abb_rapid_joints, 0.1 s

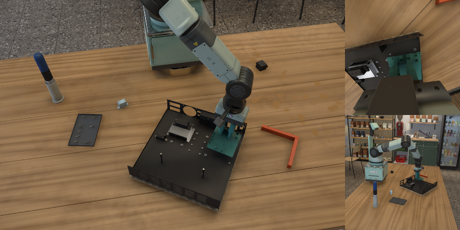R joints 15 63 44 102 -66 47 -80, 470 92 77, 0 -6 -100, 57 82 -5, 21. Camera 1050 -164 892, -64 8 -76, 15 99 -2
MoveAbsJ [15.2,63.3,44.3,101.6,-65.7,46.9,-80.3], vmax, fine, tool0;
g_MoveTo 21.2;

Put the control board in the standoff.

MoveAbsJ [17.0,65.8,43.6,101.2,-67.5,43.6,-83.4], vmax, fine, tool0;
g_MoveTo 14.8;
